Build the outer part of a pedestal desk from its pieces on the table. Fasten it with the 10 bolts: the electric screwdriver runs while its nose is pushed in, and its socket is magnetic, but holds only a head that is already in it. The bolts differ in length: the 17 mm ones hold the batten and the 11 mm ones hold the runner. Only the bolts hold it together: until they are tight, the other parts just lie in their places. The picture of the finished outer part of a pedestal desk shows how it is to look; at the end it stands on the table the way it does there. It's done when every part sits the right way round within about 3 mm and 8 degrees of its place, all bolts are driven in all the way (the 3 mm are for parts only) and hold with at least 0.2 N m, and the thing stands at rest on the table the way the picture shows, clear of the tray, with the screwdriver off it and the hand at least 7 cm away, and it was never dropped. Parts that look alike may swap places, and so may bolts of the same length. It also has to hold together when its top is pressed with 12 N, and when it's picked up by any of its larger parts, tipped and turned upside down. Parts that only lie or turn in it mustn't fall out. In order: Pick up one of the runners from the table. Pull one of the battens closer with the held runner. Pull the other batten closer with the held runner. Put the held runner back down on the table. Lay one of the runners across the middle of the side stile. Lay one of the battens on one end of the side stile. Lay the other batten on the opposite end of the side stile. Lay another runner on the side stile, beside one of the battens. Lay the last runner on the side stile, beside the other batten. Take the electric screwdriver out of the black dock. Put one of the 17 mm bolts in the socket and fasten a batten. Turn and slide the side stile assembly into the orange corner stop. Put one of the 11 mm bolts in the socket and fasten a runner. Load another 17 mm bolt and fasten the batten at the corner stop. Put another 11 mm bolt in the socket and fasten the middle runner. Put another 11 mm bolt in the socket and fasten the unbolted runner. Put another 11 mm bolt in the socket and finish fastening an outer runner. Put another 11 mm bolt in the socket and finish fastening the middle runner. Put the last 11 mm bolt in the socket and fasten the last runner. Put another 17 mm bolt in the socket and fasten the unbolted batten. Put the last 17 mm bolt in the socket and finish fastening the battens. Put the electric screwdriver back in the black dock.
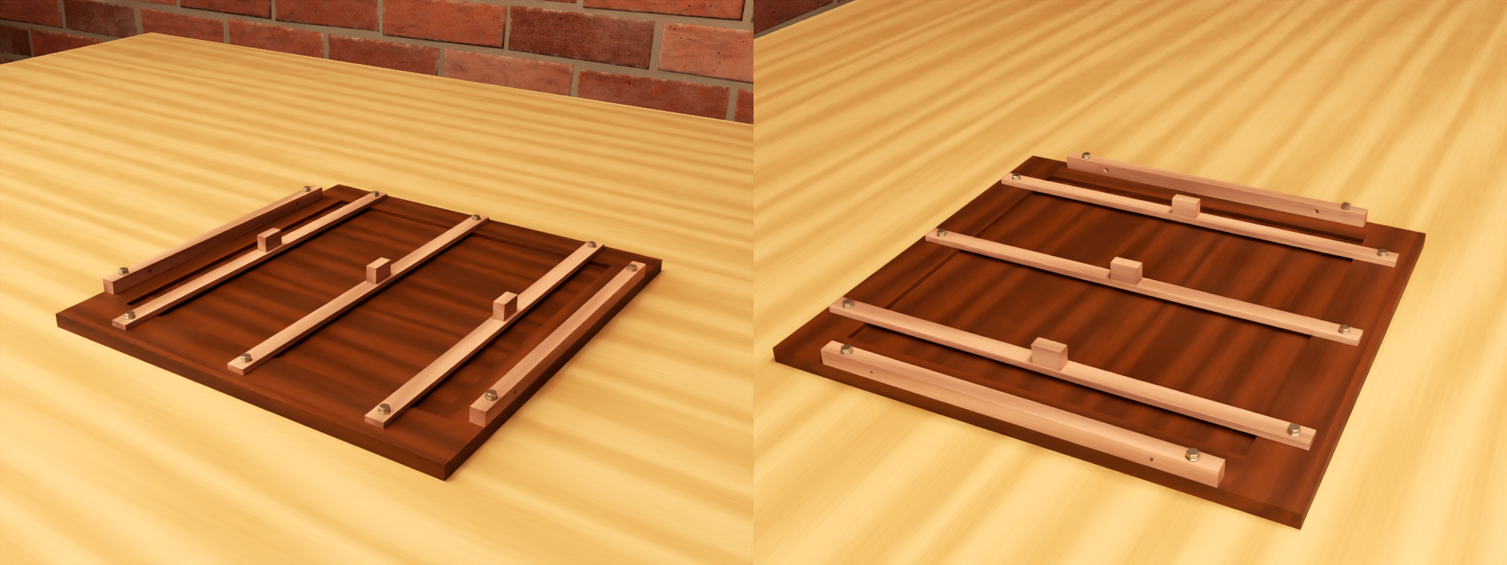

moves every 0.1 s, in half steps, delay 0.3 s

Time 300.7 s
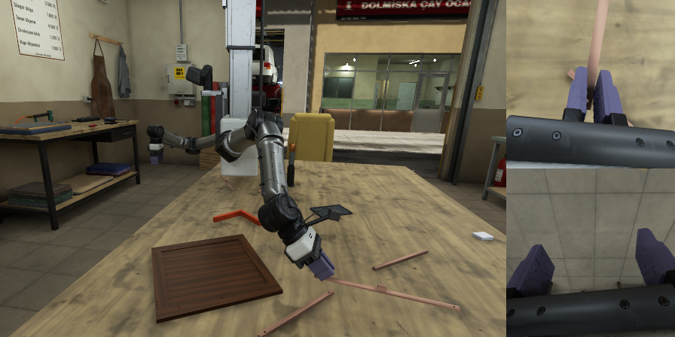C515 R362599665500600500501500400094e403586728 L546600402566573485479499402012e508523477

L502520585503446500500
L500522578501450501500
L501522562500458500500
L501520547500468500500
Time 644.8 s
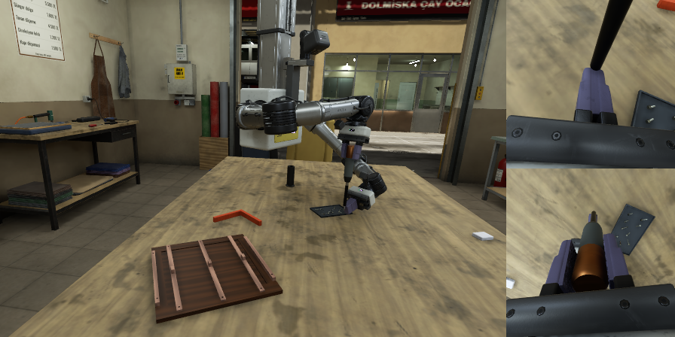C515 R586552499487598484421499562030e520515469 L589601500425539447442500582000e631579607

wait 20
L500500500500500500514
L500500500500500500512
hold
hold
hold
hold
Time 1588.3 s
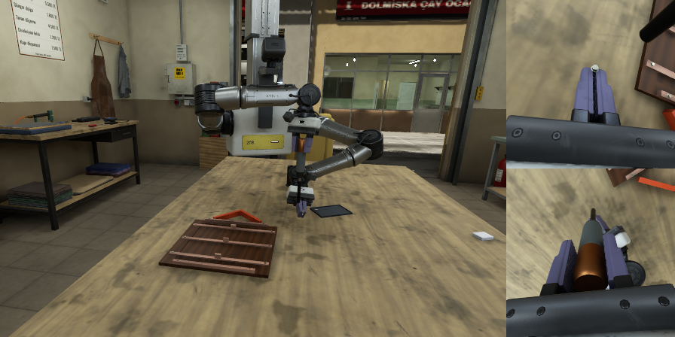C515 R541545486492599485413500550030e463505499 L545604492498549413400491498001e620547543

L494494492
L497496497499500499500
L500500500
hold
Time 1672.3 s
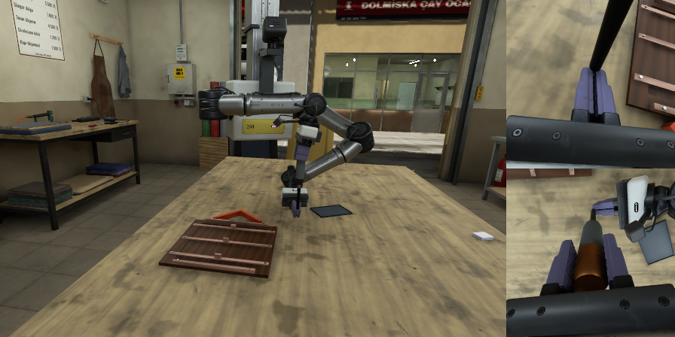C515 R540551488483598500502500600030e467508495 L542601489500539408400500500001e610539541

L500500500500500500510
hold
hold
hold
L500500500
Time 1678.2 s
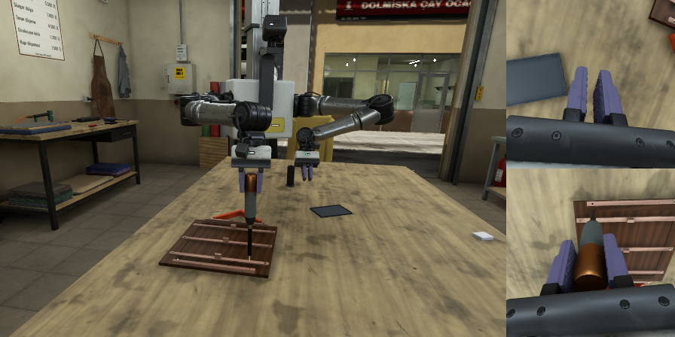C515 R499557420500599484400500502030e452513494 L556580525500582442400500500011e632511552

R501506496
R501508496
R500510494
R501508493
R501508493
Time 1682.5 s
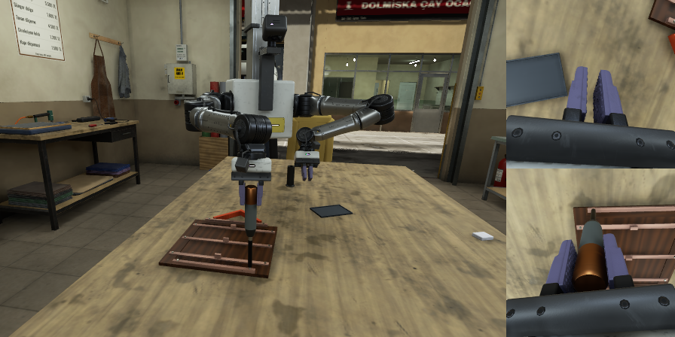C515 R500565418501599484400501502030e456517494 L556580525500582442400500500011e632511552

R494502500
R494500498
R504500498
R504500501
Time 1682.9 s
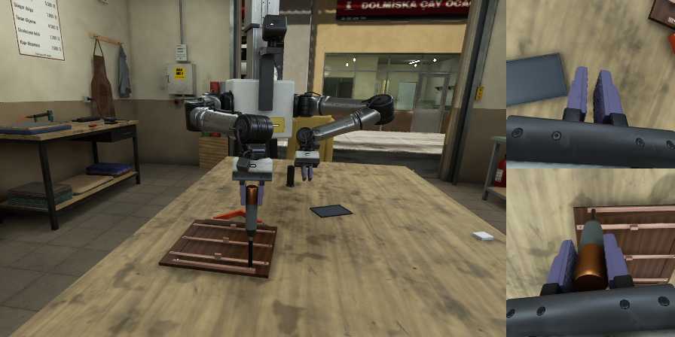C515 R500565418500599484400500502030e456517494 L556580525500582442400500500011e632511552

R496500504
R493500502
R499500499
hold
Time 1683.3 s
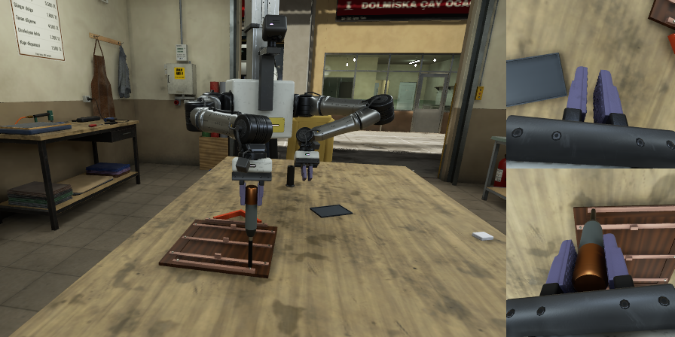C515 R500565418500599484400500502030e455517494 L557580525500582442400500500011e632511552

hold
R501498499
hold
Re507542504
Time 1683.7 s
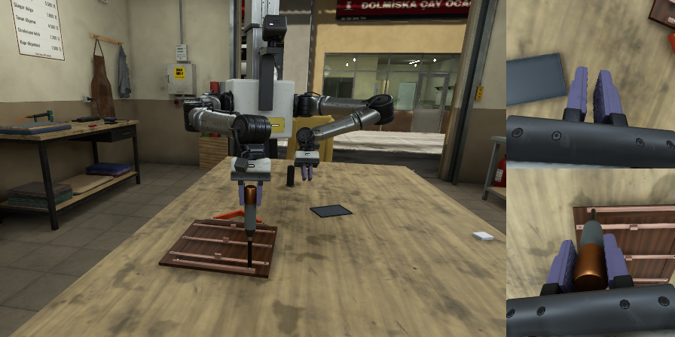C515 R500565418500599484400501502030e456517494 L556580525500582442400500500011e632511552

hold
R497502500
hold
R499498499
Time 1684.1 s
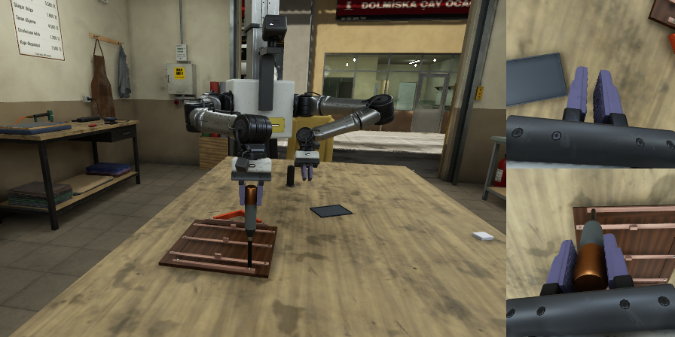C515 R500565418500599484400500501030e457522495 L556580525500582442400500500011e632511552

hold
R501500499
hold
hold
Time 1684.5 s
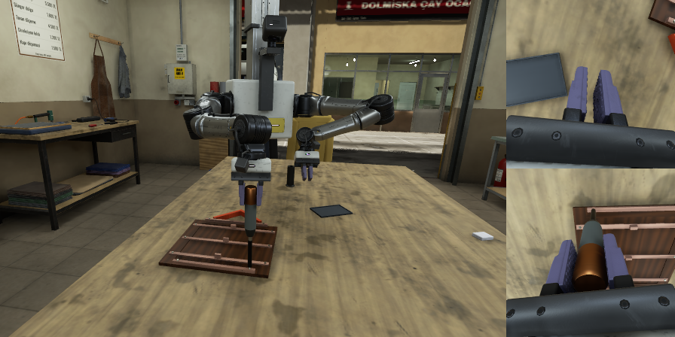C515 R500565418500599484400501502030e457522495 L556580525500582442400500500011e632511552

R500500500
hold
R503502503
R506502502
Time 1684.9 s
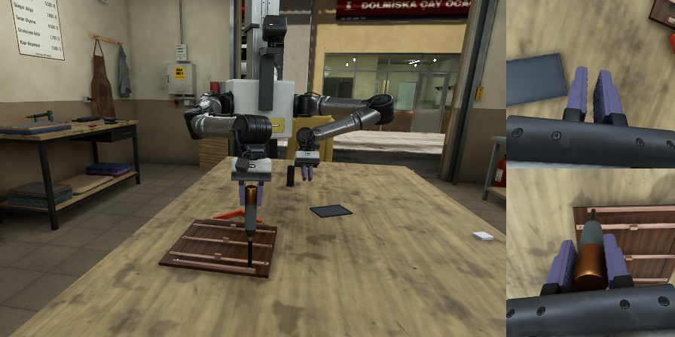C515 R500565418500599484400500502030e457522495 L556580525500582442400500500011e632511553

R501500501
R493500496
R496500496
R506500500
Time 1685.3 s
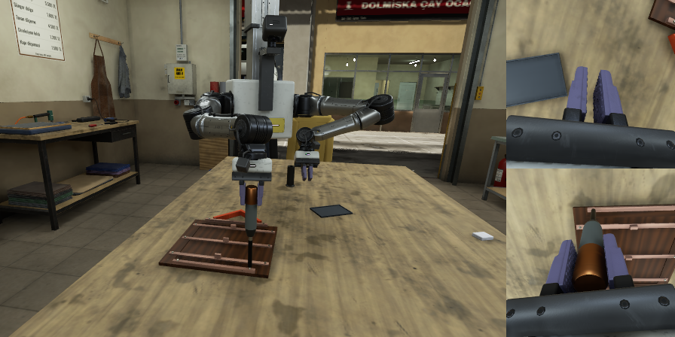C515 R500565418499599484400500502030e457523495 L556580525500582442400500500011e632511552

R506500502
R496500502
R496500499
R504500496
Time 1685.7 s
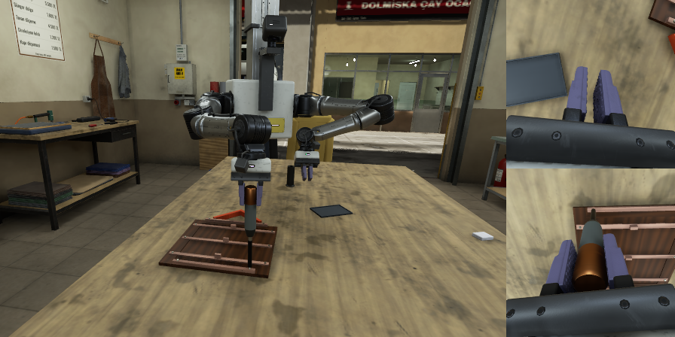C515 R500565418500599484400500502030e457522495 L556580525500582442400500500011e632511552

hold
R503500500
R497500503
hold
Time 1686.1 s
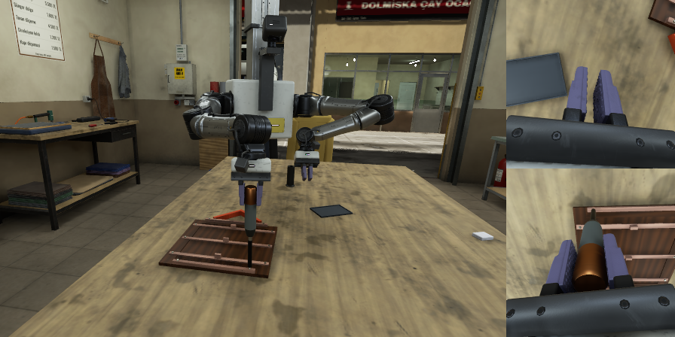C515 R500565418500599484400500502030e458522495 L556580525500582442400500500011e632511552

hold
R501500499
hold
hold
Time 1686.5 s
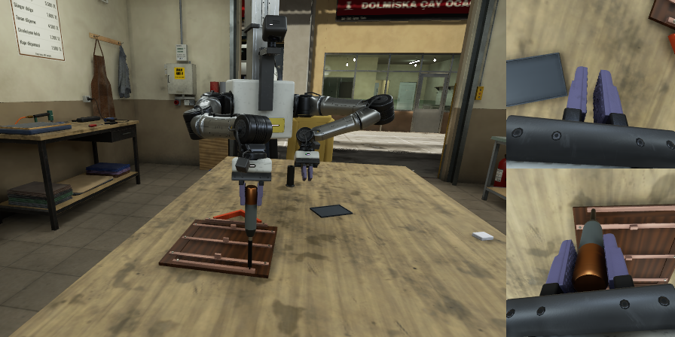C515 R500565418500599484400500502030e457523495 L556580525500582442400500500011e632511552

hold
hold
hold
hold
hold
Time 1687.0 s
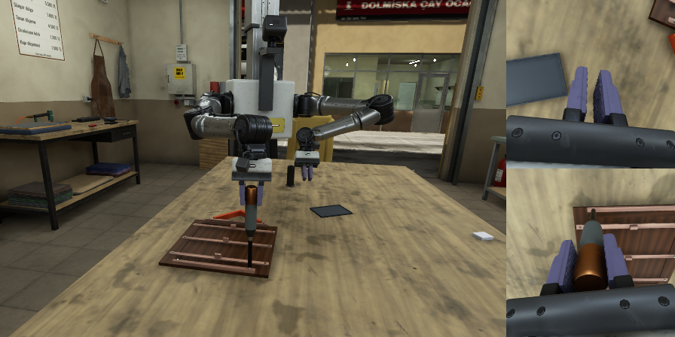C515 R500565418500599484400500502030e457523495 L556580525500582442400500500011e632511552

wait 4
R500500500
R497500503
R495500503
R499500499
R505500491
R504500498
R499500507
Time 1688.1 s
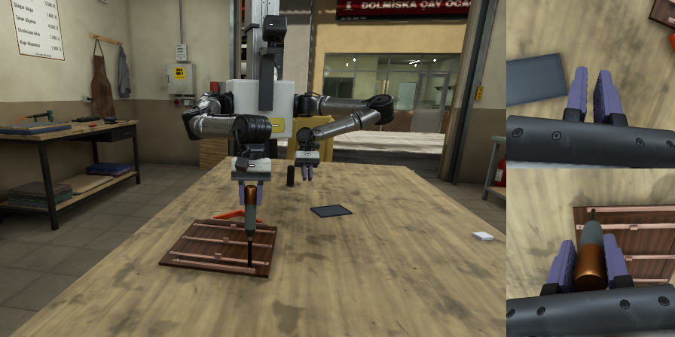C515 R499565418501599484400501502030e456523495 L556580525500582442400500500011e632511553

R497500503
R499500492
R503500497
R502500507
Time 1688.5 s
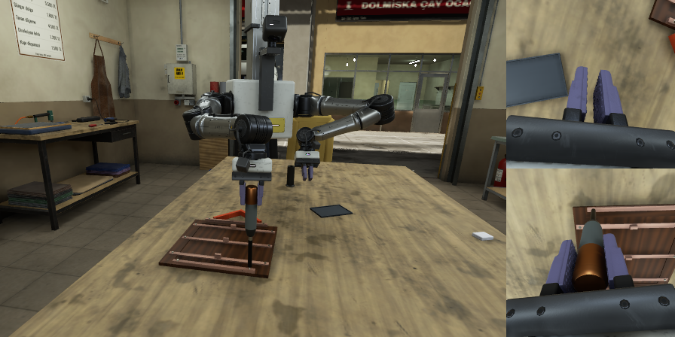C515 R500565418500599483400500502030e456523495 L556580525500582442400500500011e632511553

hold
R499500499
R500500494
hold
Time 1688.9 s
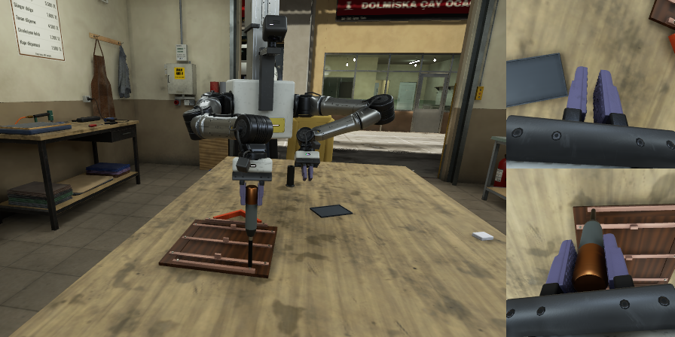C515 R500565418500599483400500502030e455523495 L556580525500582442400500500011e632511553

hold
hold
Re510530504
hold
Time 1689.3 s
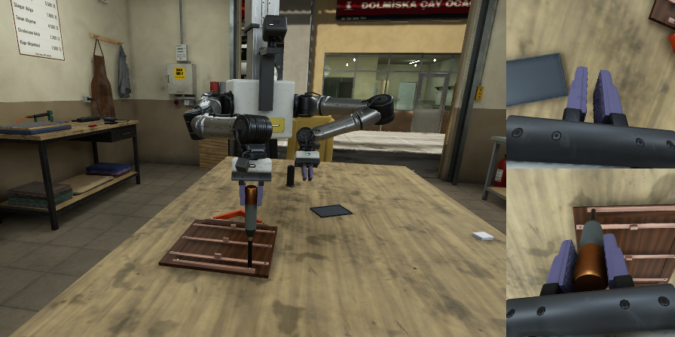C515 R500565418500599484400500502030e457523495 L556580525500582442400500500011e632511553

hold
hold
R500500500
hold
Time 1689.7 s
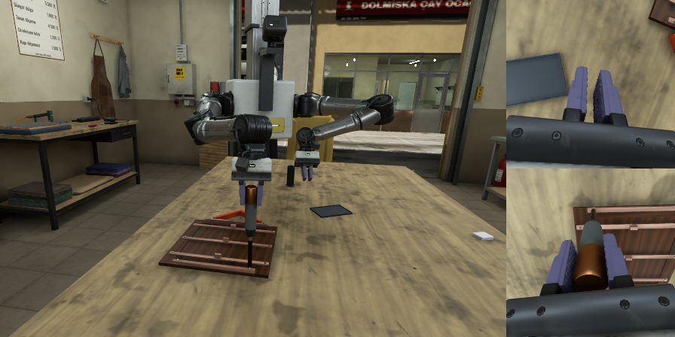C515 R500565418500599484400500502030e458526496 L556580525500582442400500500011e632511553

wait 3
R500504500
R500508500
R500510500
R499512501
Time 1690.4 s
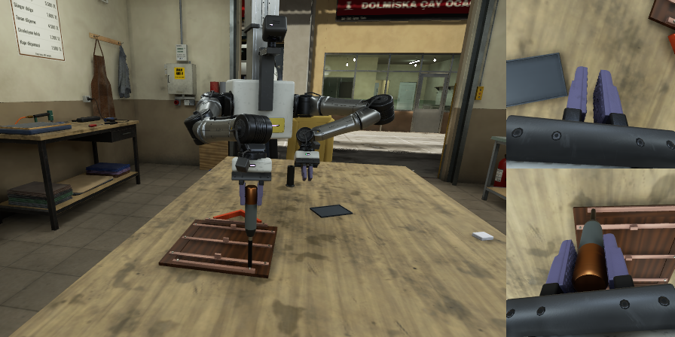C515 R500565418500599484400500502030e458526496 L556580525500582442400500500011e632511553

hold
hold
hold
hold
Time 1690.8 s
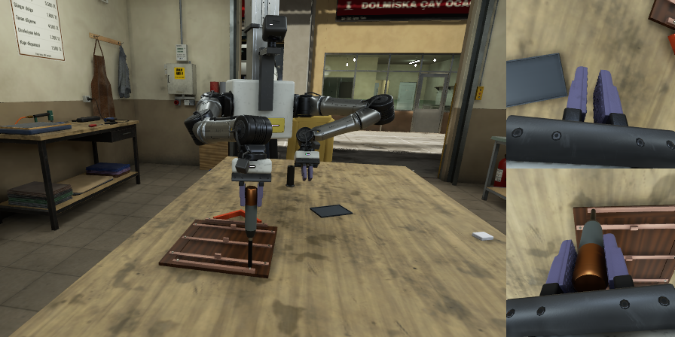C515 R500565418500599484400501502030e458527496 L556580525500582442400500500011e632511553

hold
R500510500
hold
hold
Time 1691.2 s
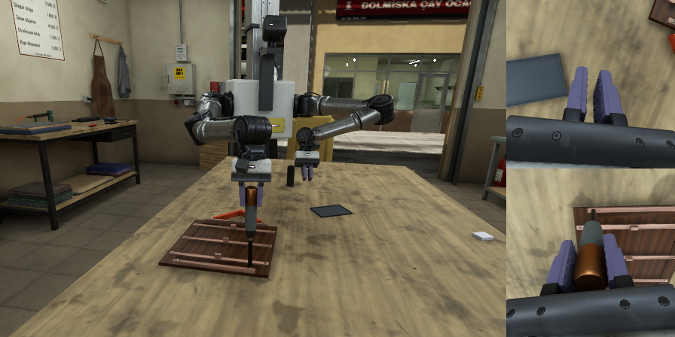C515 R500565418500599484400501502030e458527496 L556580525500582442400500500011e632511553

R500510503
hold
hold
hold
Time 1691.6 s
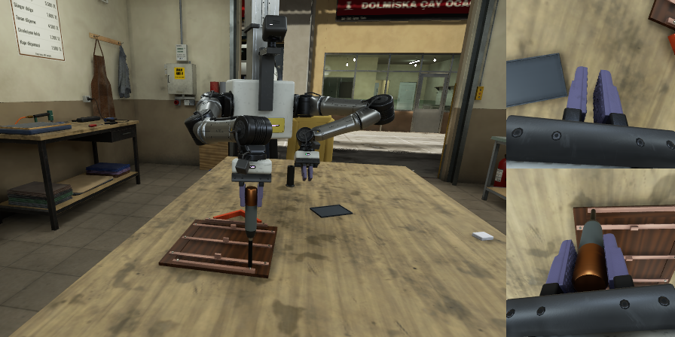C515 R500566418499599484400500501030e459527496 L556580525500582442400500500011e632511553

hold
hold
hold
hold
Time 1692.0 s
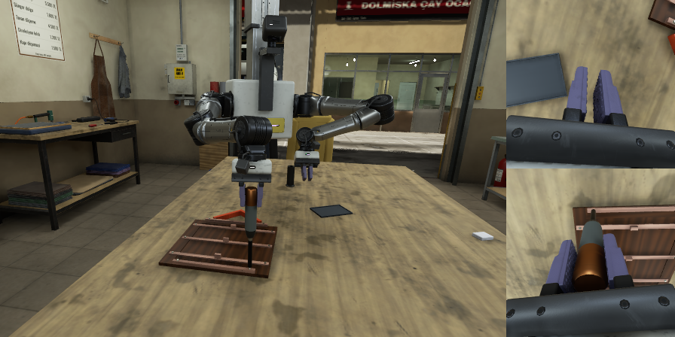C515 R500566418500599484400500502030e458527496 L556580525500582442400500500011e632511552

hold
hold
hold
R499510501
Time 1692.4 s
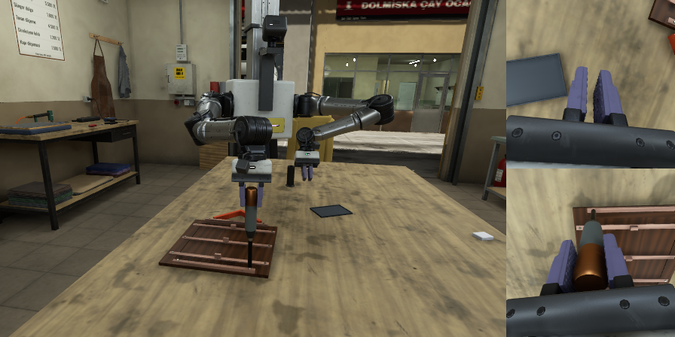C515 R500566418500599484400500502030e458527496 L556580525500582442400500500011e632511553

hold
hold
hold
R500510500
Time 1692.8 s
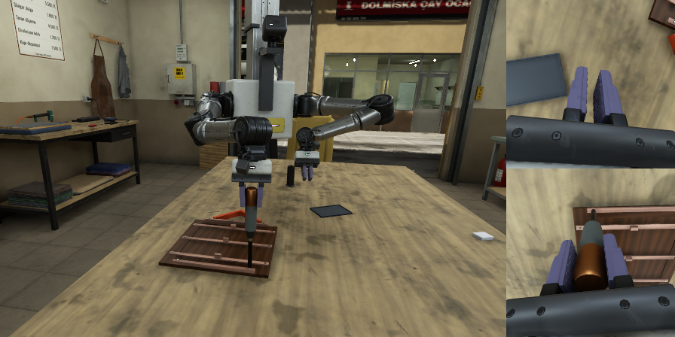C515 R500566418500599484400500502030e458527496 L556580525500582442400500500011e632511553

hold
hold
hold
hold
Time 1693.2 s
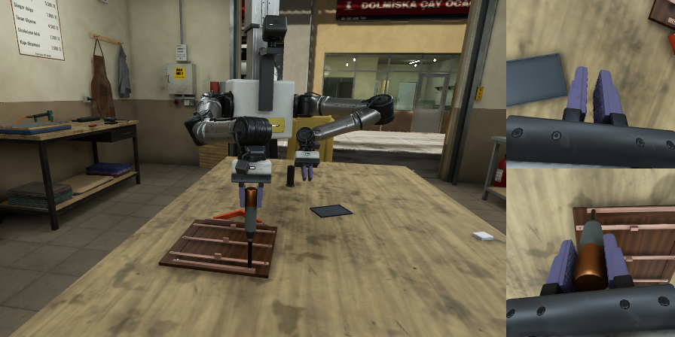C515 R500566418500599484400500502030e458527496 L556580525500582442400500500011e632511553

hold
R499510501
hold
hold
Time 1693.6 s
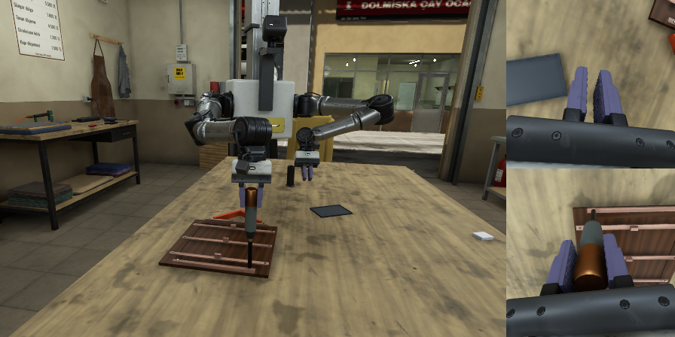C515 R500566418500599484400500502030e458527496 L556580525500582442400500500011e632511553

hold
R501510501
hold
hold
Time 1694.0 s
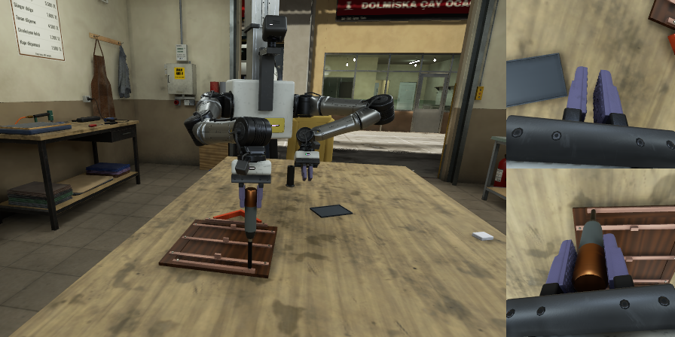C515 R500566418500599484400500502030e458527496 L556580525500582442400500500011e632511553

hold
hold
R499510501
hold
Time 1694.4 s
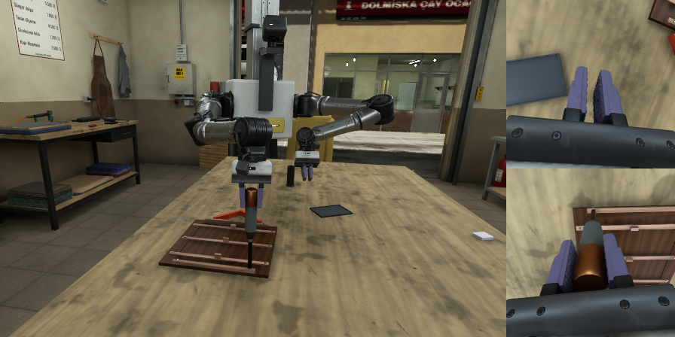C515 R500566418500599484400500502030e458527496 L556580525500582442400500500011e632511553

hold
hold
hold
R500510500
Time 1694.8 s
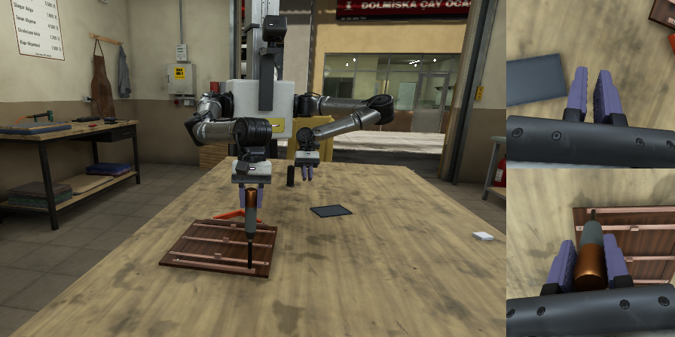C515 R500566418500599484400500502030e458527496 L556580525500582442400500500011e632511553

hold
hold
hold
R499510501
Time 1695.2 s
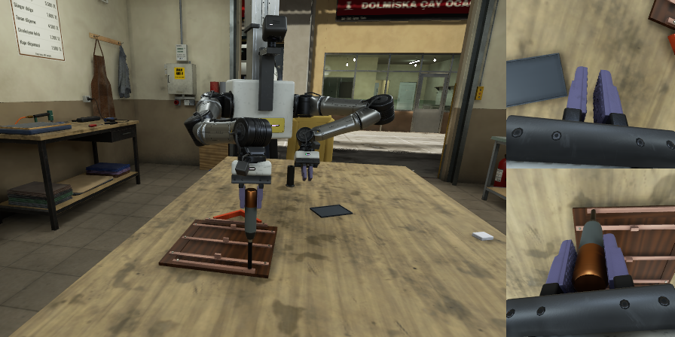C515 R500567418500599484400500502030e458527496 L556580525500582442400500500011e632511553

hold
hold
hold
hold
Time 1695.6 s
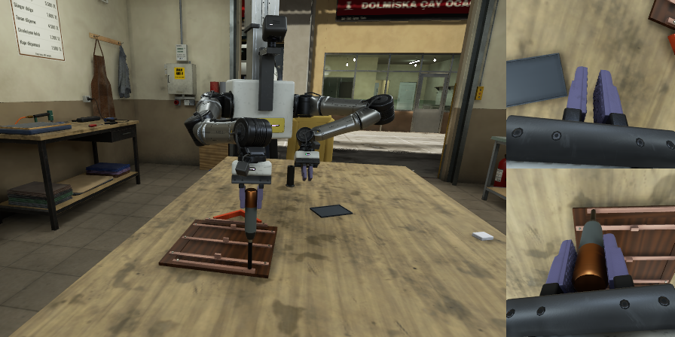C515 R500567418500599484400500502030e458528496 L556580525500582442400500500011e632511553

R500510500
hold
hold
hold
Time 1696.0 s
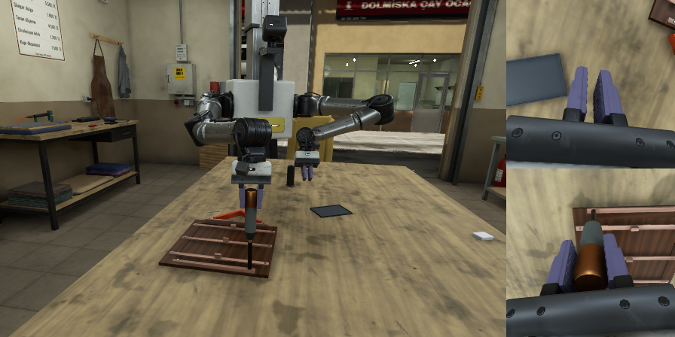C515 R500567418500599484400500502030e458528496 L556580525500582442400500500011e632511553

R499510501
hold
hold
hold
